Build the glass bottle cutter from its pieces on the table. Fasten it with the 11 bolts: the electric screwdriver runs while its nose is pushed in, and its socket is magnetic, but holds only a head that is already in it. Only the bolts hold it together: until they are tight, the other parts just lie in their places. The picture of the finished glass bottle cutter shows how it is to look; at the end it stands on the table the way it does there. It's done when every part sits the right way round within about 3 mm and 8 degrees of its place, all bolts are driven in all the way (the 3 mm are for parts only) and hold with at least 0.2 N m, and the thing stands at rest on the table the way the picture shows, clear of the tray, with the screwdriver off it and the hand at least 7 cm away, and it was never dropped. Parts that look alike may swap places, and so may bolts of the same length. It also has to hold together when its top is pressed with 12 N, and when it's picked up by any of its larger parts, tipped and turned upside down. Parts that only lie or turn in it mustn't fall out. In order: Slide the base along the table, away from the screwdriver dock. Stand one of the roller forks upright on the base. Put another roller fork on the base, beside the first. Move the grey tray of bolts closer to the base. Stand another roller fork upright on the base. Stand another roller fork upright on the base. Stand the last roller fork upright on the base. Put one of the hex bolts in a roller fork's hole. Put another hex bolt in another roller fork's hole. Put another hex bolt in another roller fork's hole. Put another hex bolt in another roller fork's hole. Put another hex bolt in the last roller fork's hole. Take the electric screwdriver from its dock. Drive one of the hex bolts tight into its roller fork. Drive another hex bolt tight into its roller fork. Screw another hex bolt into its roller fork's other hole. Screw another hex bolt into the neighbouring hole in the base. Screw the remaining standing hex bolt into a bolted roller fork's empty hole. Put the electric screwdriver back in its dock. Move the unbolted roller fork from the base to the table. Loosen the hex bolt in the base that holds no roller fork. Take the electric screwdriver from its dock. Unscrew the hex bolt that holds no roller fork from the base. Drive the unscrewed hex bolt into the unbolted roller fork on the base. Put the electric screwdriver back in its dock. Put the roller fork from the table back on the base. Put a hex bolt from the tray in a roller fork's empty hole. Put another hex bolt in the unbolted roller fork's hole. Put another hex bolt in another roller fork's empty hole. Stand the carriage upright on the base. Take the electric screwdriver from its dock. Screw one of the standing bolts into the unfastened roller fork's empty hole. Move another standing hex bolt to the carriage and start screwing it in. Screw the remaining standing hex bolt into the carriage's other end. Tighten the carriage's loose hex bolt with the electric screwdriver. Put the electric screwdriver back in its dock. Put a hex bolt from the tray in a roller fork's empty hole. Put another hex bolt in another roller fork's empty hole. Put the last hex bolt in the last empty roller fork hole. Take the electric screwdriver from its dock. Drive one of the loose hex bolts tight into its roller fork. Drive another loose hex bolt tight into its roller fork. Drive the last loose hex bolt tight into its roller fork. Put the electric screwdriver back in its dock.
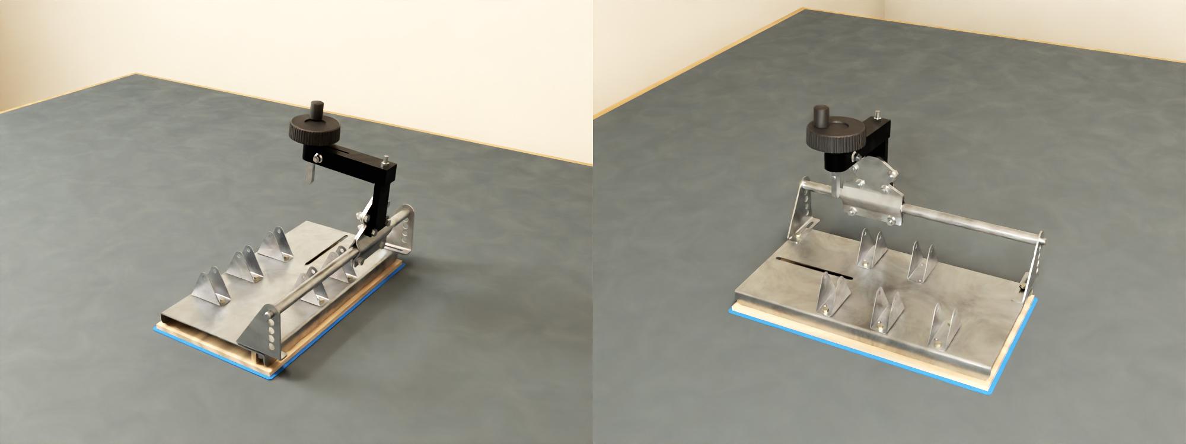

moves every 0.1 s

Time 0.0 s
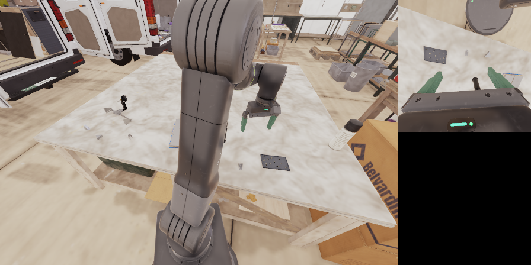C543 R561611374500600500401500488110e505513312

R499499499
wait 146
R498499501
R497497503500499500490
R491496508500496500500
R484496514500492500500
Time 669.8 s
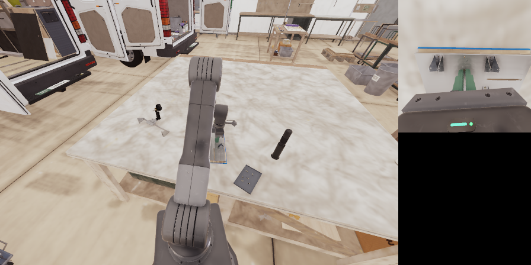C543 R528680421497600500507500400005e505549368

R499508498500490500500
hold
hold
hold
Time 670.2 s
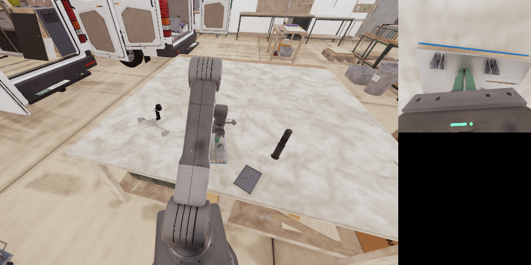C543 R528680421497600500515500401005e504549368

hold
hold
hold
R499508499499496501500
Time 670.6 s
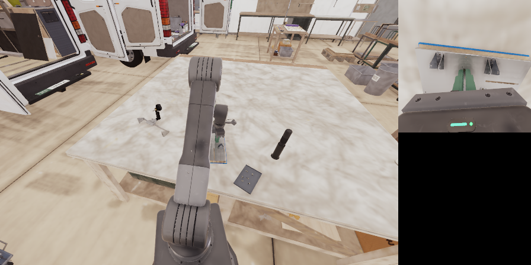C543 R528680421497600500515500401005e504549368

R499508499499492501500
R499508499500491501500
R499508499500490501500
R500507499500490501500
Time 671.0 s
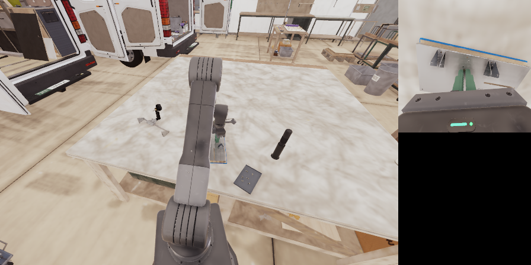C543 R528680420497600499527500404005e505549369

R499508498500490500500
R499508499500490500500
R499508498500490500500
R500508499500490501500
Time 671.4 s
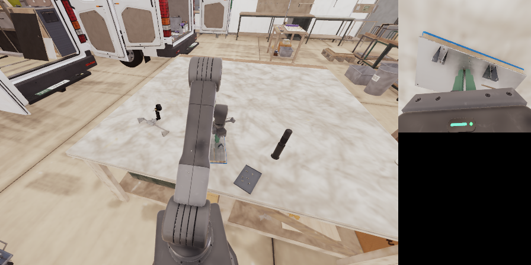C543 R528680420498600499538500407005e504549369

R500508499499490501500
R499508499499493501500
R499508499
hold
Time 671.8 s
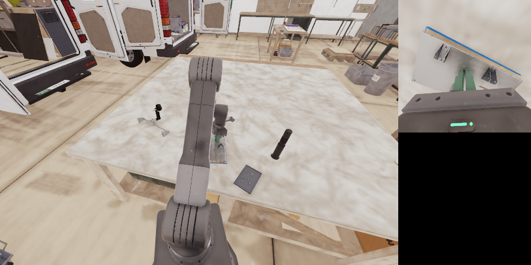C543 R528680420497600498548500412005e505549369

hold
hold
hold
R499508499500498500500
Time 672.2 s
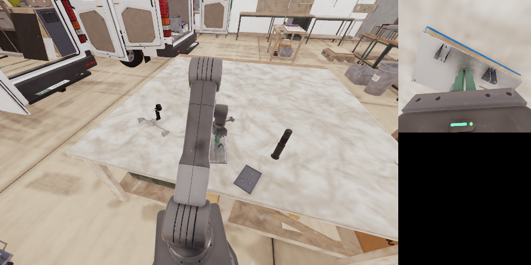C543 R528680420497600498548500412005e505549369

R499508499500494500500
R499508499500491500500
R500508499500490501500
R500508499500490501500
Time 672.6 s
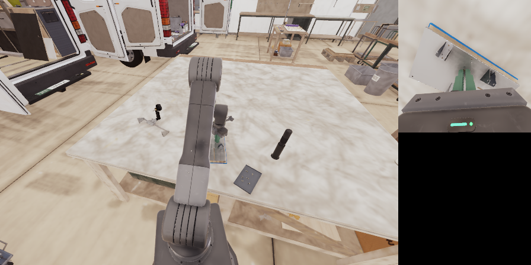C543 R528680420498600498557500418005e505549369

R499508499499490500500
R499508499499490500500
R499507499500490501500
R499508499500490501500
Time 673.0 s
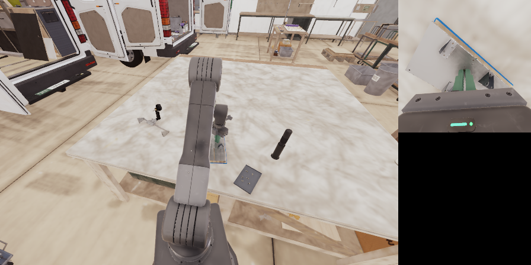C543 R528680420498600498568500427005e504549369

R500508499500490501500
R499508499500492500500
hold
hold
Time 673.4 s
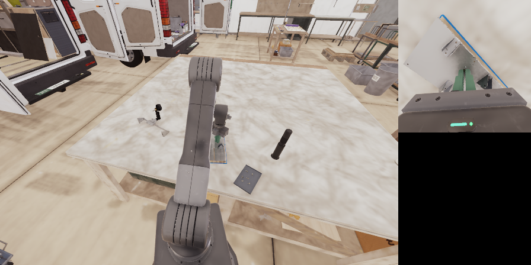C543 R528680419498600498575500434005e504549369

hold
hold
hold
hold
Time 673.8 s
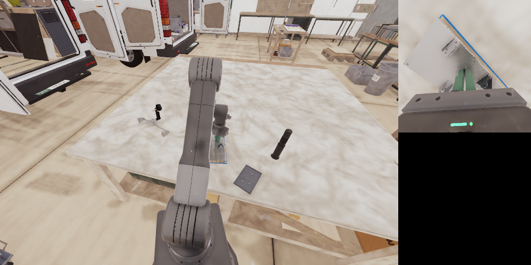C543 R528680419498600498575500434005e504549369

hold
hold
hold
hold
